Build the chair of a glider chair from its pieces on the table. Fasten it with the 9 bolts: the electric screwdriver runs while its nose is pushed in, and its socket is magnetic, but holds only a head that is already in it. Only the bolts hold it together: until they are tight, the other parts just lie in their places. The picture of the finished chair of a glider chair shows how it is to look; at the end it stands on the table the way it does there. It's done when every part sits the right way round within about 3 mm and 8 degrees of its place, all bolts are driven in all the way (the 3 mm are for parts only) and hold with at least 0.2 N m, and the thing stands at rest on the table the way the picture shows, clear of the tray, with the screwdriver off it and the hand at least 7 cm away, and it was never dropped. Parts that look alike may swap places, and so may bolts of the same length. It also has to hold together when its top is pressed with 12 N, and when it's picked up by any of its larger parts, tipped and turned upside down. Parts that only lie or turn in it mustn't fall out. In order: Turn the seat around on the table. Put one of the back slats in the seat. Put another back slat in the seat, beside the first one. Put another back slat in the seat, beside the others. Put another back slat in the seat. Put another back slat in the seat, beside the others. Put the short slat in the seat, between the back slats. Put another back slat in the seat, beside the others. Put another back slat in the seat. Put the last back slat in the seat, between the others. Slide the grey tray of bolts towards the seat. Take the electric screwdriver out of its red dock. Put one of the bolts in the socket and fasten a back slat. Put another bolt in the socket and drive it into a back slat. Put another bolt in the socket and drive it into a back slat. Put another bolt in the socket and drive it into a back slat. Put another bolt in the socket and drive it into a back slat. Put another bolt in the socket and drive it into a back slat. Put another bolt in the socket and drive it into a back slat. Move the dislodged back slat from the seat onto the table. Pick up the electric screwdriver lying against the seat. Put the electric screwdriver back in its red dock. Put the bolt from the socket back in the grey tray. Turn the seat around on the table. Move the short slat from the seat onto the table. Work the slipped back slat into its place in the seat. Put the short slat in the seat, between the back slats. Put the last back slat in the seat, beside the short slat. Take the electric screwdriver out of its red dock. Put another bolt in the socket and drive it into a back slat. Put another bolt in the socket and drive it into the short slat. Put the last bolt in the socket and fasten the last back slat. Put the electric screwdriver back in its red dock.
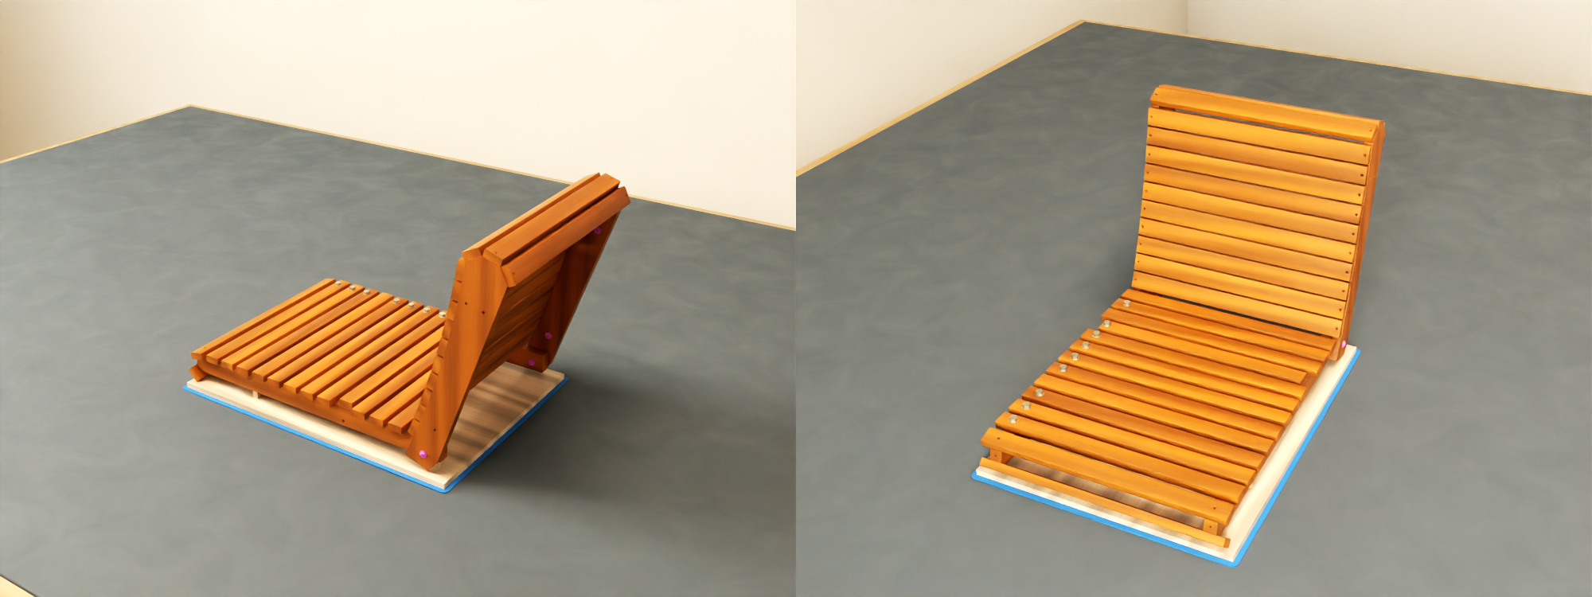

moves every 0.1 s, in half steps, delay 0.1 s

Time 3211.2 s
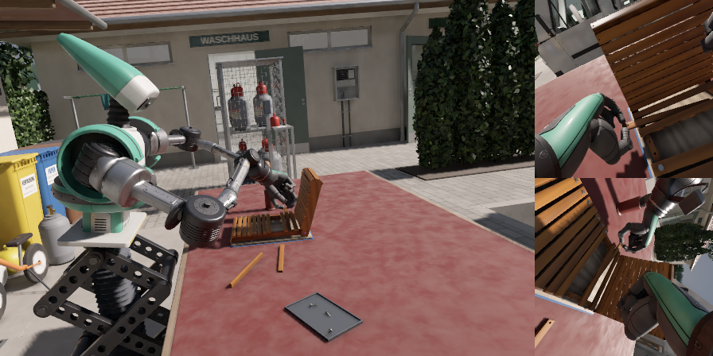C513 R514593539558578478521511597000t521544580i518546624m506543574r490540566l478538560e459569447 L511612585508595471400506492003t518466606i519443608m507455563r490457556l478458551e415541641

hold
hold
hold
hold
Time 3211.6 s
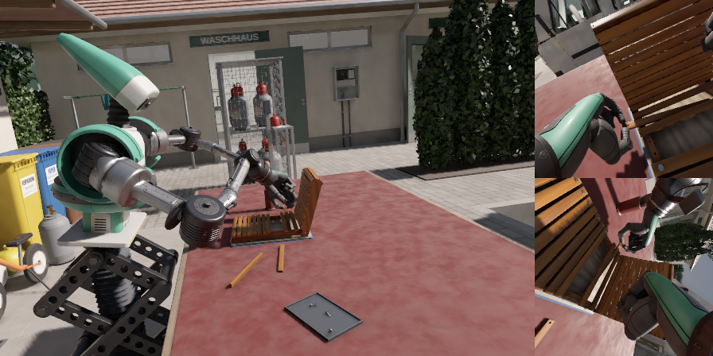C513 R514593539558578478521511597000t521544580i518546624m506543574r490540566l478538560e459569447 L511612585508595471400506492003t518466606i519443608m507455563r490457556l478458551e415541641

hold
hold
hold
hold
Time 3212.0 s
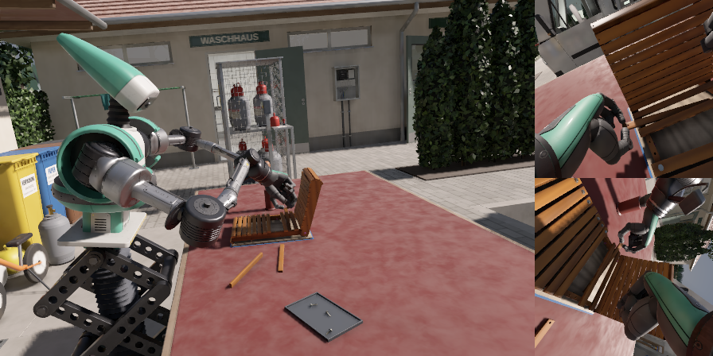C513 R514593539558578478521511597000t521544580i518546624m506543574r490540566l478538560e459569447 L511612585508595471400506492003t518466606i519443608m507455563r490457556l478458551e415541641

hold
hold
hold
hold
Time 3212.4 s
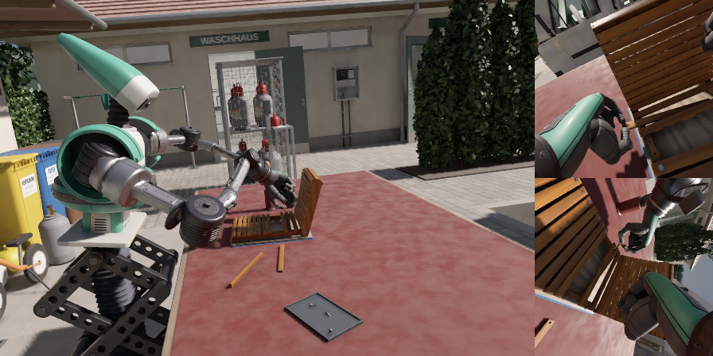C513 R514593539558578478521511597000t521544580i518546624m506543574r490540566l478538560e459569447 L511612585508595471400506492003t518466606i519443608m507455563r490457556l478458551e415541641

hold
hold
hold
hold
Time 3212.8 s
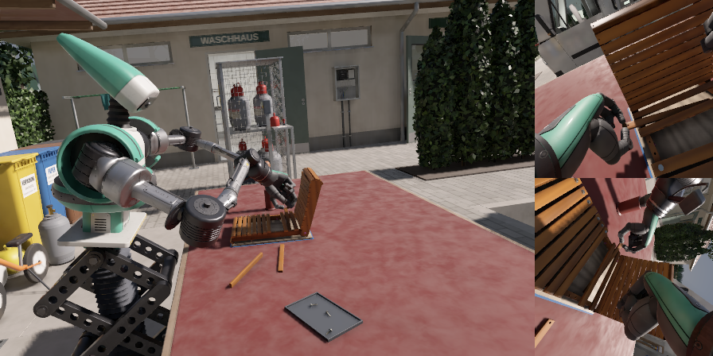C513 R514593539558578478521511597000t521544580i518546624m506543574r490540566l478538560e459569447 L511612585508595471400506492003t518466606i519443608m507455563r490457556l478458551e415541641

hold
hold
hold
hold
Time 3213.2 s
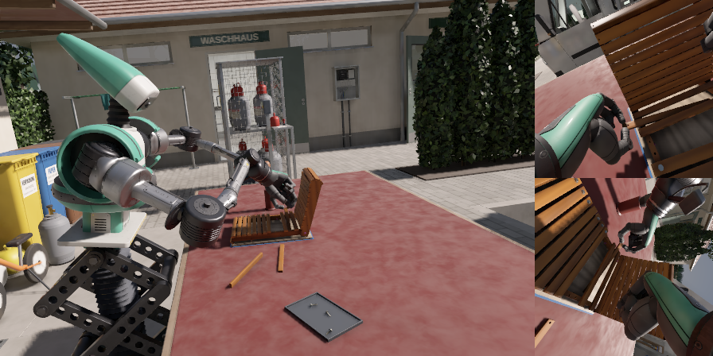C513 R514593539558578478521511597000t521544580i518546624m506543574r490540566l478538560e459569447 L511612585508595471400506492003t518466606i519443608m507455563r490457556l478458551e415541641

hold
hold
hold
hold
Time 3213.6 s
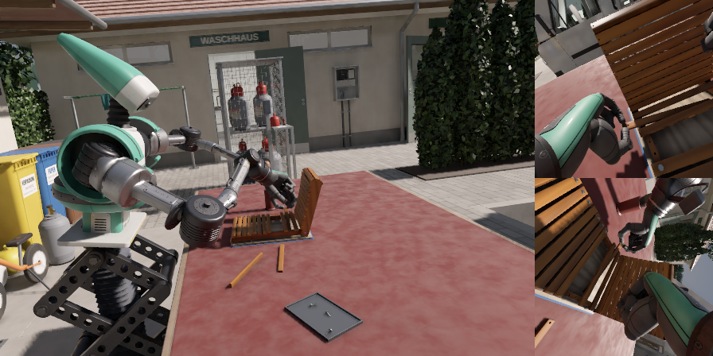C513 R514593539558578478521511597000t521544580i518546624m506543574r490540566l478538560e459569447 L511612585508595471400506492003t518466606i519443608m507455563r490457556l478458551e415541641

hold
hold
hold
hold
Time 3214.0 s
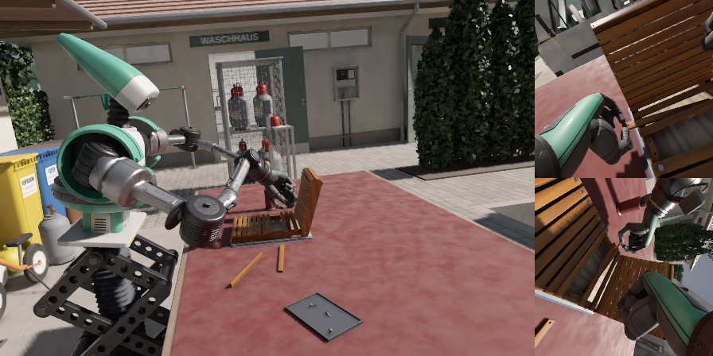C513 R514593539558578478521511597000t521544580i518546624m506543574r490540566l478538560e459569447 L511612585508595471400506492003t518466606i519443608m507455563r490457556l478458551e415541641

hold
hold
hold
hold
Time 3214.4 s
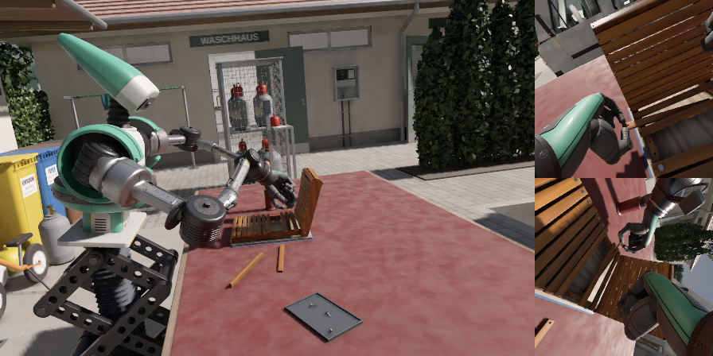C513 R514593539558578478521511597000t521544580i518546624m506543574r490540566l478538560e459569447 L511612585508595471400506492003t518466606i519443608m507455563r490457556l478458551e415541641

hold
hold
hold
hold
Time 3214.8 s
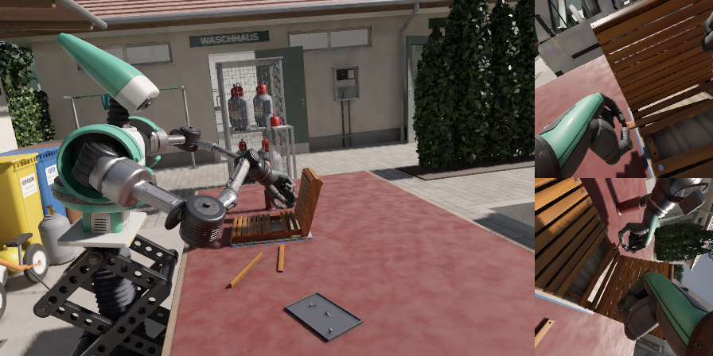C513 R514593539558578478521511597000t521544580i518546624m506543574r490540566l478538560e459569447 L511612585508595471400506492003t518466606i519443608m507455563r490457556l478458551e415541641

hold
hold
hold
hold
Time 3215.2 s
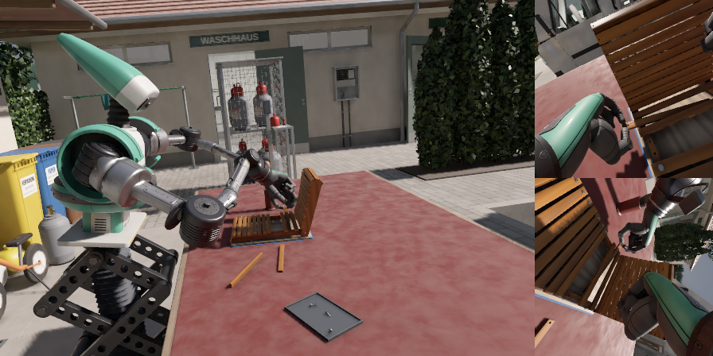C513 R514593539558578478521511597000t521544580i518546624m506543574r490540566l478538560e459569447 L511612585508595471400506492003t518466606i519443608m507455563r490457556l478458551e415541641

hold
hold
hold
L500500500
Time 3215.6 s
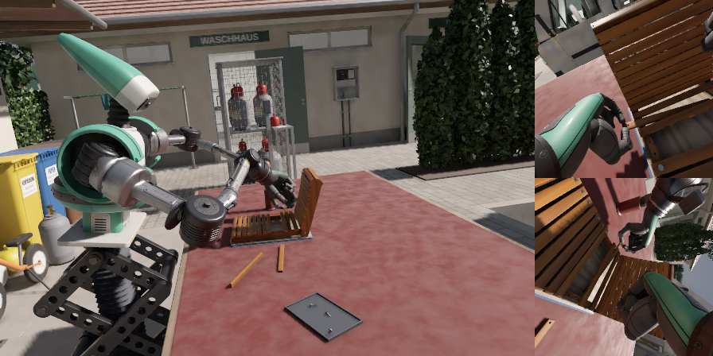C513 R514593539558578478521511597000t521544580i518546624m506543574r490540566l478538560e459569447 L511612585508595471400506492003t518466606i519443608m507455563r490457556l478458551e415541641

L498502499497498501500
L497504501
L497504501497498501500
L499502502496498499500
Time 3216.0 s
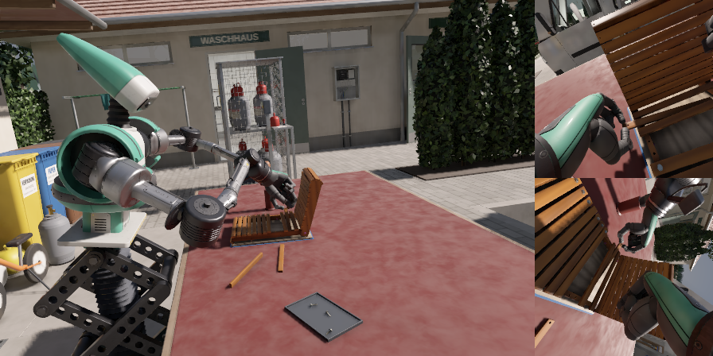C513 R514593539558578478521511597000t521544580i518546624m506543574r490540566l478538560e459569447 L511612585508595470401506491003t518466606i519443608m507455563r490457556l478458551e415541642

L499502502i501505498
L499502502
hold
hold
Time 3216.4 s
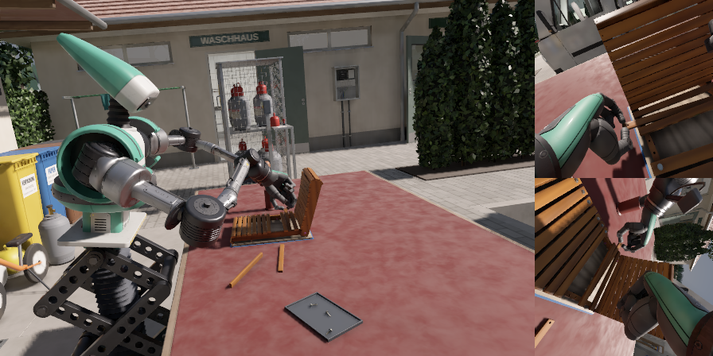C513 R514593539558578478521511597000t521544580i518546624m506543574r490540566l478538560e459569447 L511613585509594468401506490002t518466606i519442608m507455563r490457556l478458551e414541642

hold
hold
hold
hold
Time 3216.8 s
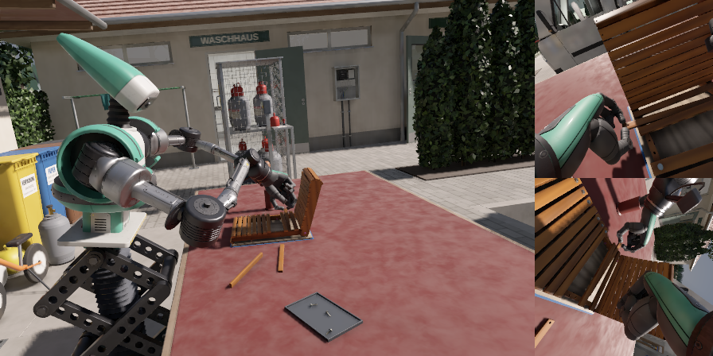C513 R514593539558578478521511597000t521544580i518546624m506543574r490540566l478538560e459569447 L511613585508594468401506490002t518466606i519442609m507455563r490457556l478458551e414541642

hold
hold
hold
hold
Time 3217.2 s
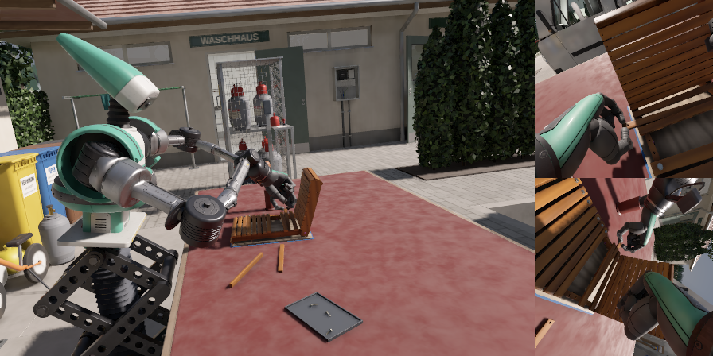C513 R514593539558578478521511597000t521544580i518546624m506543574r490540566l478538560e459569447 L511613585508594468401506490002t518466606i519443609m507455563r490457556l478458551e414541642

hold
hold
hold
hold
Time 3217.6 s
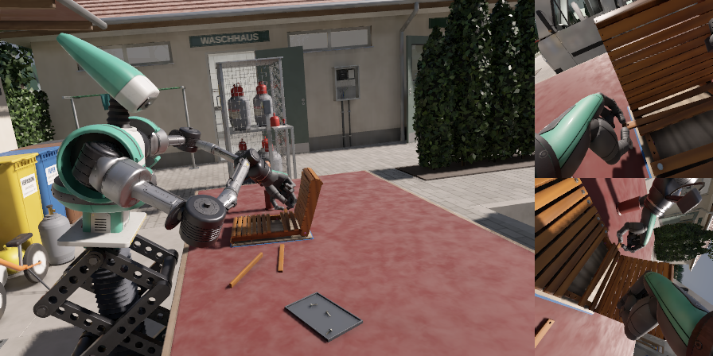C513 R514593539558578478521511597000t521544580i518546624m506543574r490540566l478538560e459569447 L511613585508594468401506490002t518466606i519443609m507455563r490457556l478458551e414541642

hold
hold
hold
hold
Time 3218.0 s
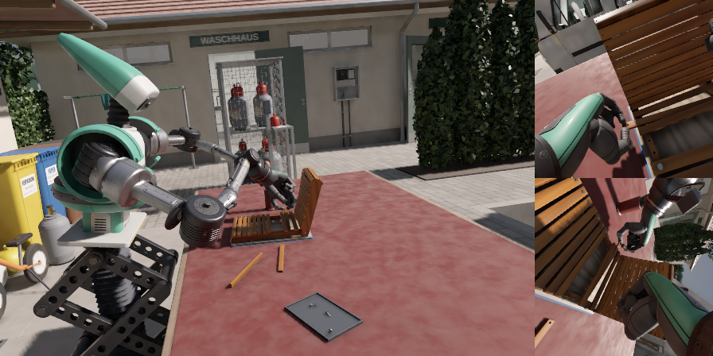C513 R514593539558578478521511597000t521544580i518546624m506543574r490540566l478538560e459569447 L511613585508594468401506490002t518466606i519443609m507455563r490457556l478458551e414541642

hold
hold
hold
hold
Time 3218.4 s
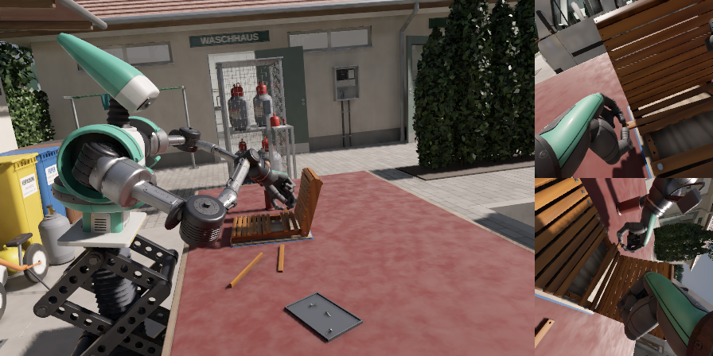C513 R514593539558578478521511597000t521544580i518546624m506543574r490540566l478538560e459569447 L511613585508594468401506490002t518466606i519443609m507455563r490457556l478458551e414541642

hold
hold
hold
hold
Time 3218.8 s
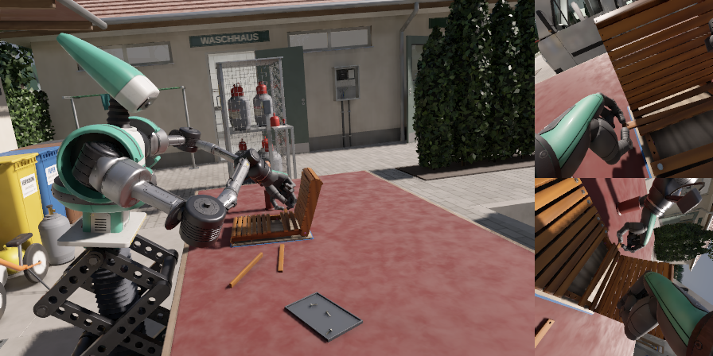C513 R514593539558578478521511597000t521544580i518546624m506543574r490540566l478538560e459569447 L511613585508594468401506490002t518466606i519443609m507455563r490457556l478458551e414541642

hold
hold
hold
hold
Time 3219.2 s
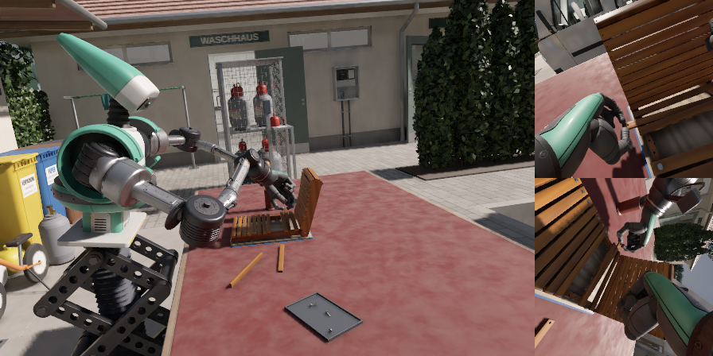C513 R514593539558578478521511597000t521544580i518546624m506543574r490540566l478538560e459569447 L511613585508594468401506490002t518466606i519443609m507455563r490457556l478458551e414541642

hold
hold
hold
hold
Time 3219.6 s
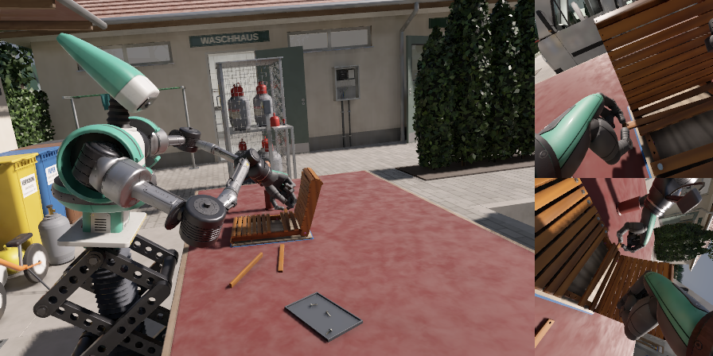C513 R514593539558578478521511597000t521544580i518546624m506543574r490540566l478538560e459569447 L511613585508594468401506490002t518466606i519443609m507455563r490457556l478458551e414541642

hold
hold
hold
hold
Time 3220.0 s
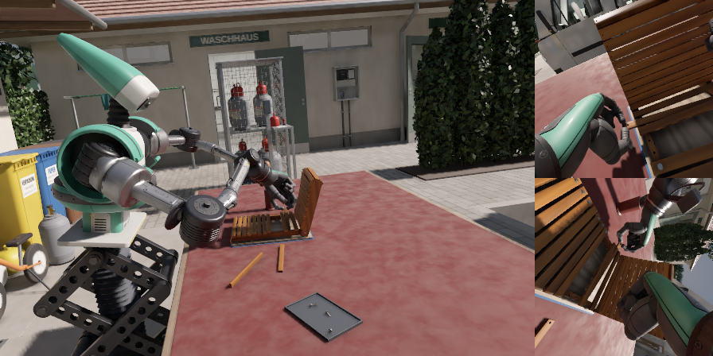C513 R514593539558578478521511597000t521544580i518546624m506543574r490540566l478538560e459569447 L511613585508594468401506490002t518466606i519443609m507455563r490457556l478458551e414541642

hold
Lt501496498
hold
hold
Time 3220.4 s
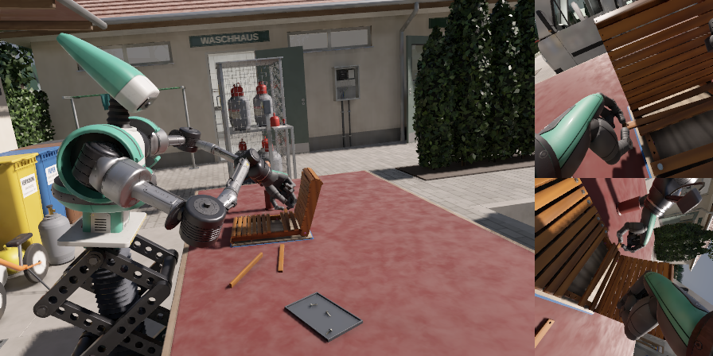C513 R514593539558578478521511597000t521544580i518546624m506543574r490540566l478538560e459569447 L511613585508594468401506490002t518466606i519443609m507455563r490457556l478458551e414541642

hold
hold
hold
hold
